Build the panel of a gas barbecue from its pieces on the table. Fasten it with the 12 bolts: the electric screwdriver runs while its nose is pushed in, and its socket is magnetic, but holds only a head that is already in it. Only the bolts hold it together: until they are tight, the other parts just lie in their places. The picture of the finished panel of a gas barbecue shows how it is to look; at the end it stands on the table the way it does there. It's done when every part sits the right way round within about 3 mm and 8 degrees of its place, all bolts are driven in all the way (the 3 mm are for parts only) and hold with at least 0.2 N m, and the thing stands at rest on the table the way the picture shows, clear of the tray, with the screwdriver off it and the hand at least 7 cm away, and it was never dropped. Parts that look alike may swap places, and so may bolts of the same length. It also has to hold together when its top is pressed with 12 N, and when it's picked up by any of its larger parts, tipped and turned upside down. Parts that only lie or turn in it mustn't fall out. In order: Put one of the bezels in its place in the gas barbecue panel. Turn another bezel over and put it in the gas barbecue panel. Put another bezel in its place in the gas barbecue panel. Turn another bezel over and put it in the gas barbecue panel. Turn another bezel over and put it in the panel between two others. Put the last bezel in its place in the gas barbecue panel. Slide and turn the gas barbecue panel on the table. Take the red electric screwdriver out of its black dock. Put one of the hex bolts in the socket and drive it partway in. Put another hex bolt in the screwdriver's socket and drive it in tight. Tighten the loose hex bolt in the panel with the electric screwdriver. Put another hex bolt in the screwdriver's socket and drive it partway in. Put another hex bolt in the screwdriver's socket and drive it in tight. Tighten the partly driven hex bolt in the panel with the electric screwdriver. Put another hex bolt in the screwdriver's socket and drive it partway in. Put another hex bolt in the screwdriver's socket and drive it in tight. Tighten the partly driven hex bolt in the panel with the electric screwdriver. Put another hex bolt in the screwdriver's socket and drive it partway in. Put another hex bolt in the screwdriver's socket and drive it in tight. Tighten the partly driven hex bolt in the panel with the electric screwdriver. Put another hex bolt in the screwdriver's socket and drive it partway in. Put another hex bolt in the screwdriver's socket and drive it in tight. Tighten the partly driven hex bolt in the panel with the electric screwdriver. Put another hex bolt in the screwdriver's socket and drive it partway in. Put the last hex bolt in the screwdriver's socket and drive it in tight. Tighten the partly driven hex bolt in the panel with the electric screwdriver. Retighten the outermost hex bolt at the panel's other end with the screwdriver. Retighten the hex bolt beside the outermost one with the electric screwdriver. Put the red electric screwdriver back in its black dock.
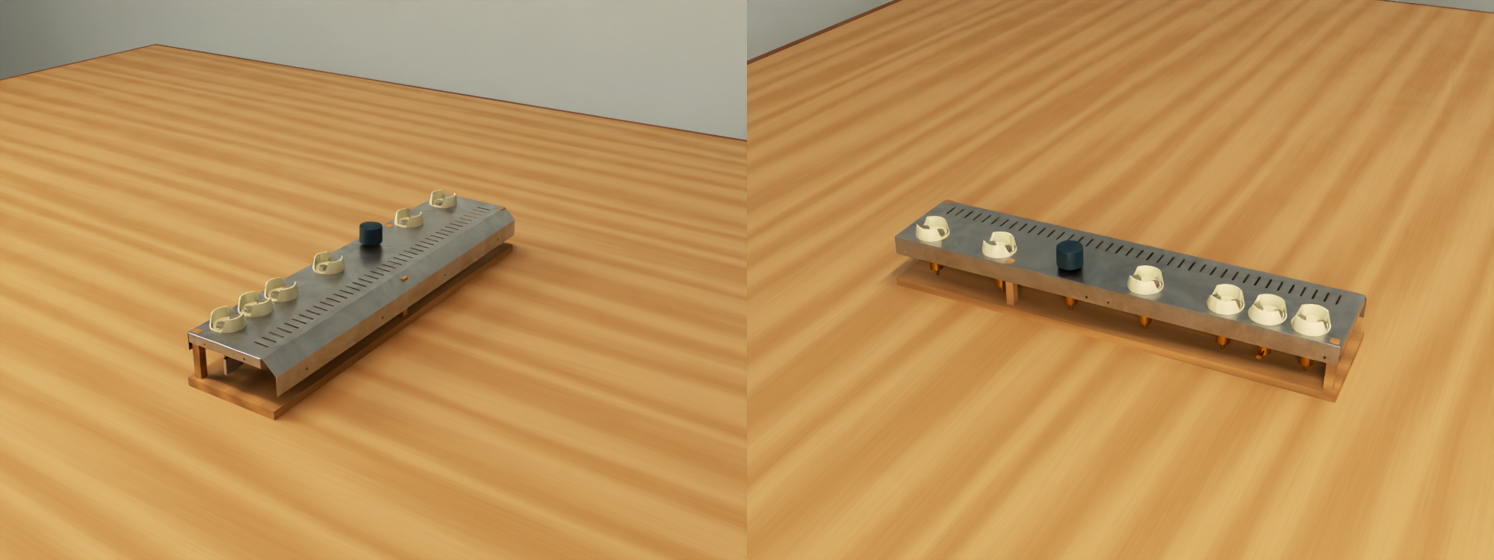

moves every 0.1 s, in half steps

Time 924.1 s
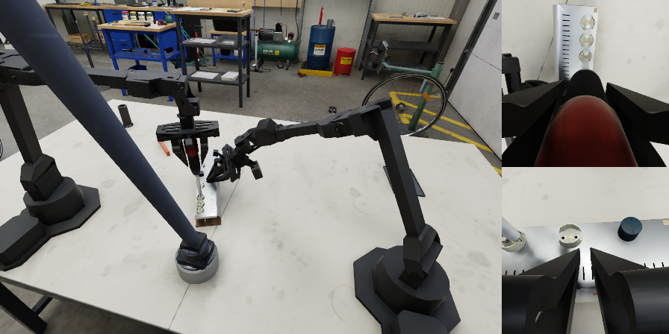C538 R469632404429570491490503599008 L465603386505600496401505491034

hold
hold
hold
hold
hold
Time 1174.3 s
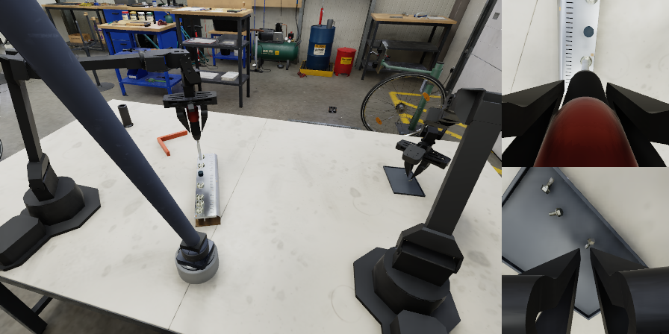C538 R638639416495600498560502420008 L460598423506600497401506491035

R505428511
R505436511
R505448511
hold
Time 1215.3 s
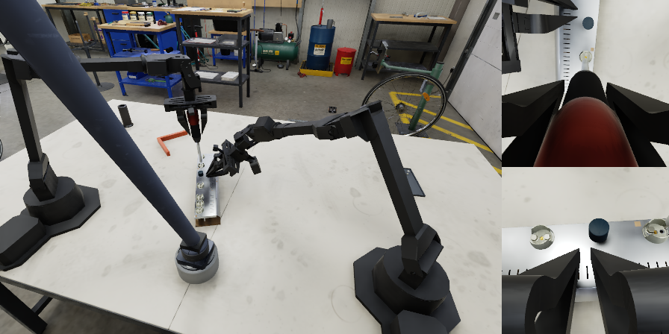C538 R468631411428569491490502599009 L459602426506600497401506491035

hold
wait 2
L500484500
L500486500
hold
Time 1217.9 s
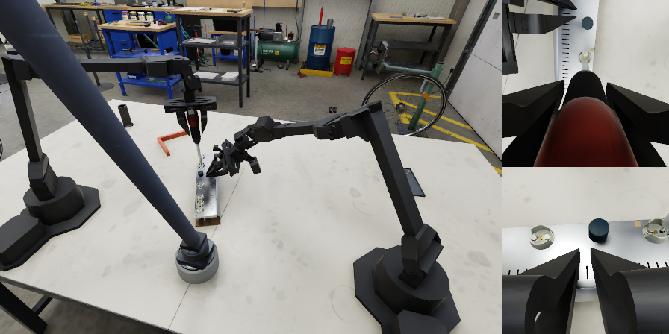C538 R468631411428569491490502599009 L459603426506600497401506491035

hold
hold
hold
hold
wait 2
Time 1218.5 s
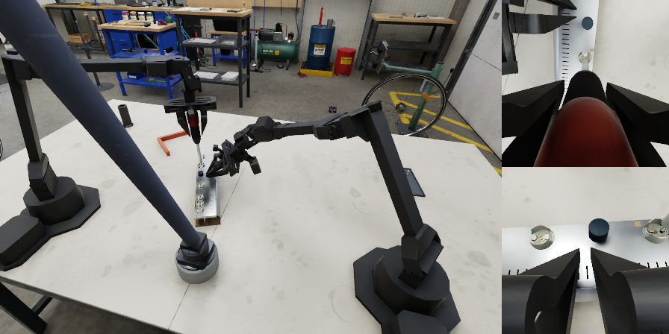C538 R468631411428569491490502599009 L459603426506600497401506491035

hold
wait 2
L502478503
hold
hold
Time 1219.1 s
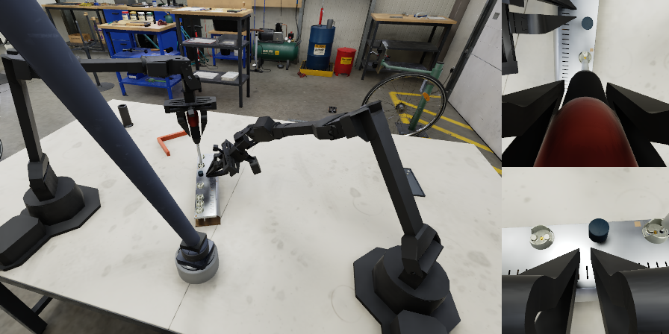C538 R468631411428569491490502599009 L459603426506600497401506491035

hold
hold
hold
hold
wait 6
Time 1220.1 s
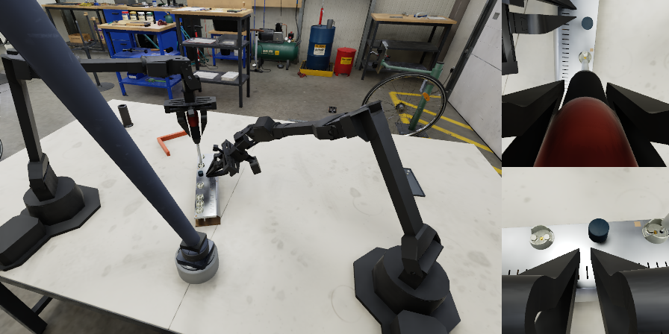C538 R468631411428569491490502599009 L459603426506600497401506491035

hold
hold
hold
hold
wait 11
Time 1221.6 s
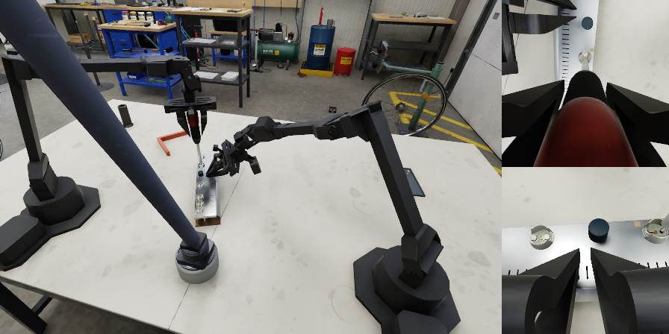C538 R468631411428569491490502599009 L459603426506600497401506491035

hold
hold
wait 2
L501478504
hold
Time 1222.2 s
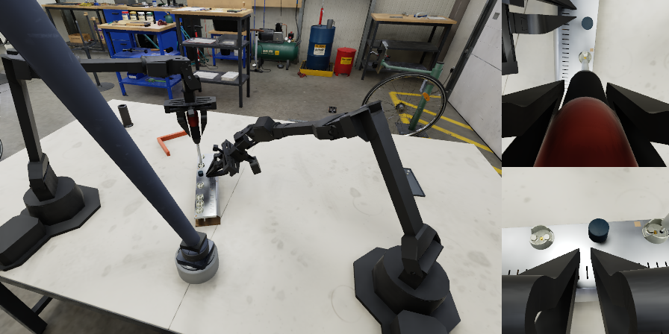C538 R468631411428569491490502599009 L459603426506600497401506491035

hold
hold
L502478503
hold
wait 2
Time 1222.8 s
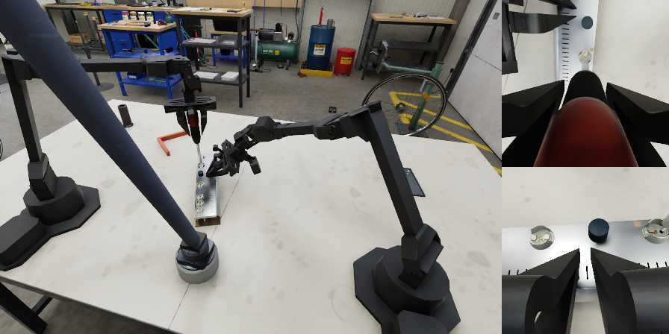C538 R468631411428569491490502599009 L459603426506600497401506491035

hold
hold
hold
hold
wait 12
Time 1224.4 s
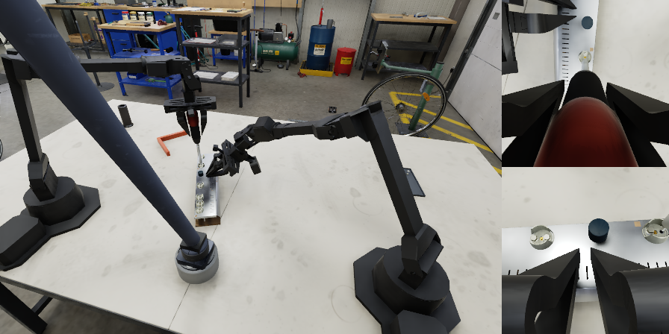C538 R468631411428569491490502599009 L459603426506600497401506491035

hold
hold
hold
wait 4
L502482503
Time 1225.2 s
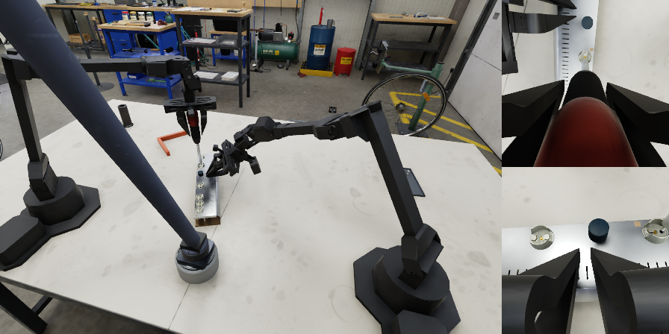C538 R468631411428569491490502599009 L459603426506600497401506491035

L503486500
hold
hold
hold
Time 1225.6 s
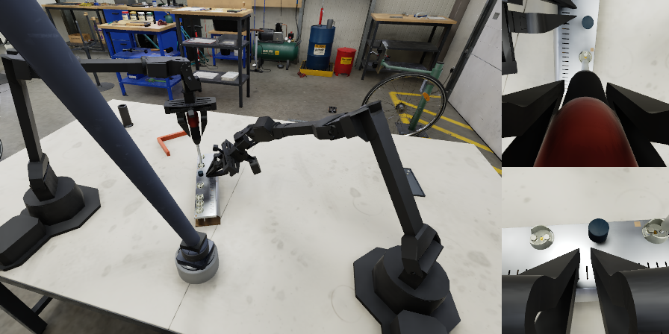C538 R468631411428569491490502599009 L459604426506600497401506491035

L503482500
hold
hold
hold
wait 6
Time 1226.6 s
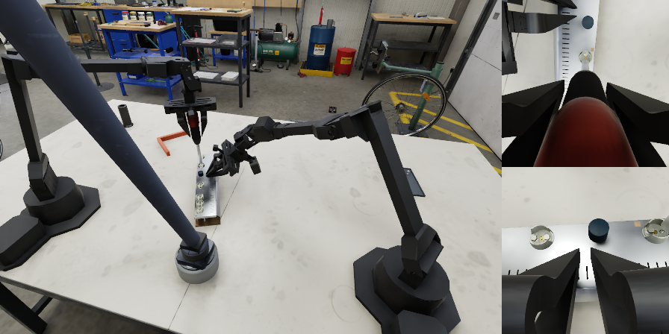C538 R468631411428569491490502599009 L459604426506600497401506491035

hold
hold
hold
hold
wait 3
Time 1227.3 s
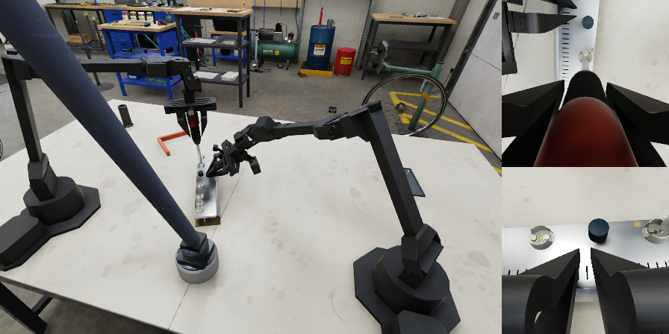C538 R468631411428569491490502599009 L459604426506600497401506491035

hold
hold
hold
hold
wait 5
